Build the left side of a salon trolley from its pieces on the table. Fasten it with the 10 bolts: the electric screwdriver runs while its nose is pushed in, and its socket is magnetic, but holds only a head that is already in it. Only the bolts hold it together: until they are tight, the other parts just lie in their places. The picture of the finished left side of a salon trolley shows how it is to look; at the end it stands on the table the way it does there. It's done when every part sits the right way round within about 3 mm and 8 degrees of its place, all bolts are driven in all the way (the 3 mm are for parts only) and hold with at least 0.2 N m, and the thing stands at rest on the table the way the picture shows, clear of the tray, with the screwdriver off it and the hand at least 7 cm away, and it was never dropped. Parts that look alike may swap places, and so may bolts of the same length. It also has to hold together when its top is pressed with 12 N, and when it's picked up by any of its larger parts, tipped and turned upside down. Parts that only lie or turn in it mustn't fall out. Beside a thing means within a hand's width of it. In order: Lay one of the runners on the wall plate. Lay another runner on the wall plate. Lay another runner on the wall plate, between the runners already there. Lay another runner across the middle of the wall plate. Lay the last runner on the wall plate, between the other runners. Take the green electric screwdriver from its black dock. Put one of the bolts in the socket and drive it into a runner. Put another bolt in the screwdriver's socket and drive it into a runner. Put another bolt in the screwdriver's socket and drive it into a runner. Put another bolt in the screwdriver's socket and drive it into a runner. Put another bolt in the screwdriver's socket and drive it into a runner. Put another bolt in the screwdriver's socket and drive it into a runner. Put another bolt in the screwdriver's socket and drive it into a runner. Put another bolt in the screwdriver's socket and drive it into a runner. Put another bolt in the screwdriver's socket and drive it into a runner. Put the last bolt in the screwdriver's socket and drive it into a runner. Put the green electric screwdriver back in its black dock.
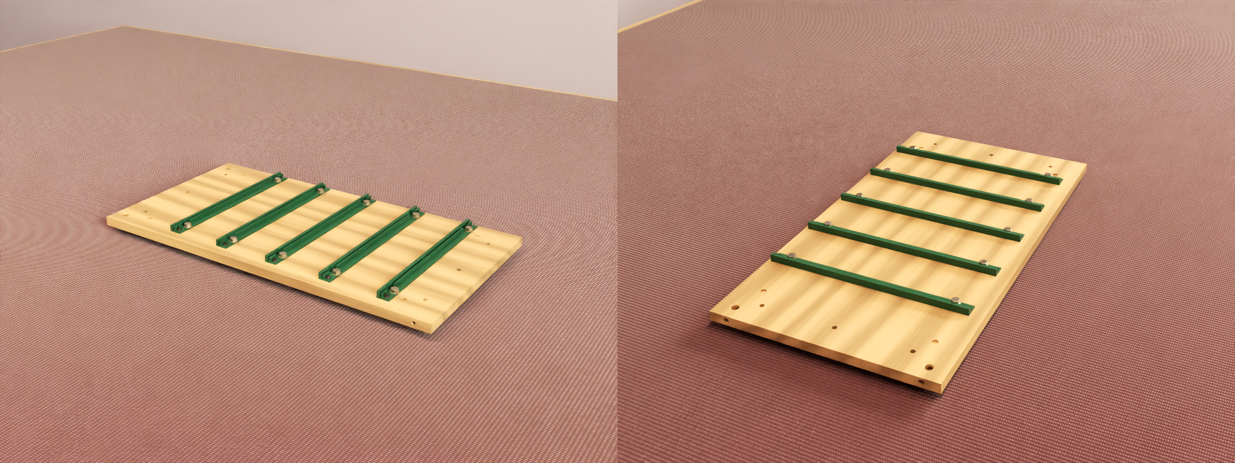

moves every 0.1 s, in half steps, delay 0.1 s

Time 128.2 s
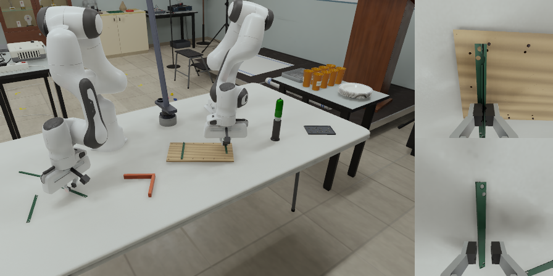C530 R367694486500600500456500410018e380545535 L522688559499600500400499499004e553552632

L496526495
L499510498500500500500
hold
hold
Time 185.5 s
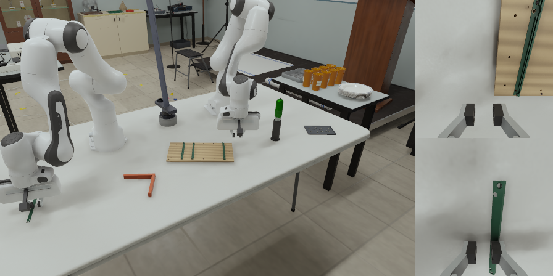C530 R343697463499600499404499473018e370554524 L538682570500600500400500500022e555546644

R490504498
R489504496
R486506496
R483506496
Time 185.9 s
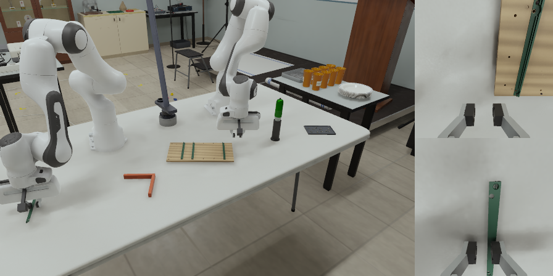C530 R341697463499600499404499473017e369555524 L538682570500600500400500500022e555546644

R483506496
R486500496
R485490495
R485490495
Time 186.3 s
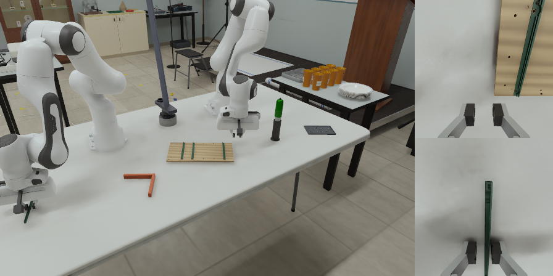C530 R338698462499600500404499473018e368556523 L538682570500600500400500500022e555546644

R485496495
R485500495
R483500496
R485498497
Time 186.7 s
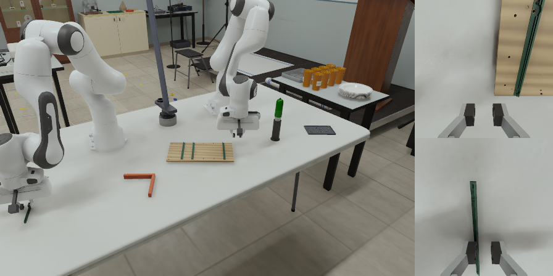C530 R335697461499600500404499473018e366556523 L538682570500600500400500500022e555546644

R487498498
R497496500
R507494502
R515494503
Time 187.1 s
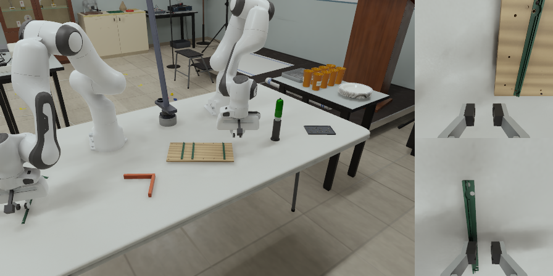C530 R332696460499600499404499473018e365556523 L538682570500600500400500500022e555546644

R518498506
R515500505
R511500504
hold
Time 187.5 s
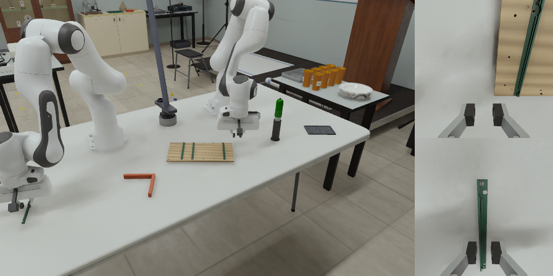C530 R335695461499600499404499473018e367555524 L538682570500600500400500500022e555546644

hold
R500500500
hold
Re491500502
hold
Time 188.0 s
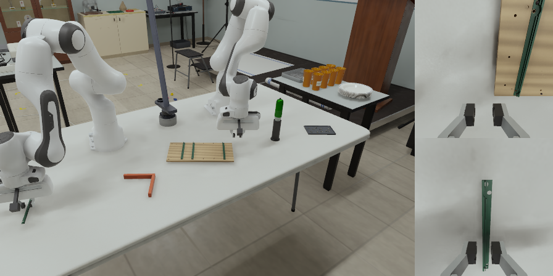C530 R336695461499600499404499473018e367555524 L538682570500600500400500500022e555546644

hold
hold
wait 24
R500502500
R500504500
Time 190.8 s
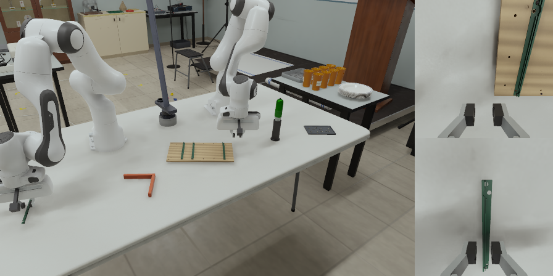C530 R336695461499600499404499473018e366555524 L538682570500600500400500500022e555546644

R500508500
R500510500
R500510500
R500506500500500500495
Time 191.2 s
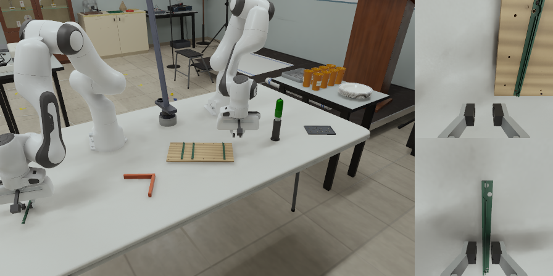C530 R336697461499600499404499473018e366556523 L538682570500600500400500500022e555546644

hold
hold
R501500502500500500496
hold
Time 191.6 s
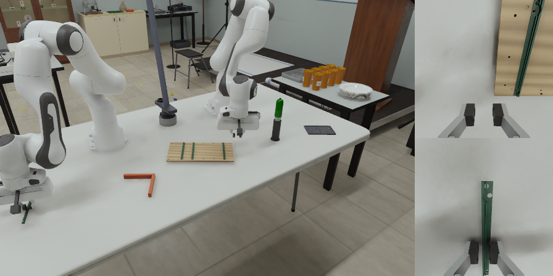C530 R336698461499600499404499473007e366556523 L538682570500600500400500500022e555546644

R500500500500500500497
hold
hold
hold
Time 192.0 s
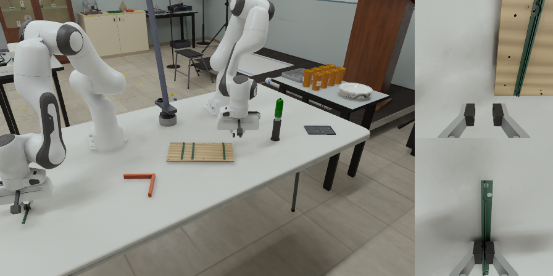C530 R336698461499600499404499473004e366556523 L538682570500600500400500500022e555546644

hold
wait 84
R500498500 L500498500
R503478500 L503482503
R510454502500496500500 L508462506
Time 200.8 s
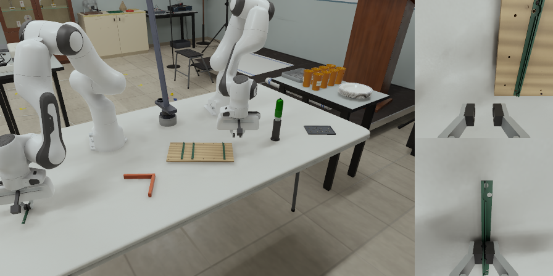C530 R336698461499600499404499473004e366556523 L538682570500600500400500500022e555545644

R535440510500482500500 L528450518
R565446520500466500500 L549452532
R592464521500456500500 L559466541
R607480516501454502500 L555480539
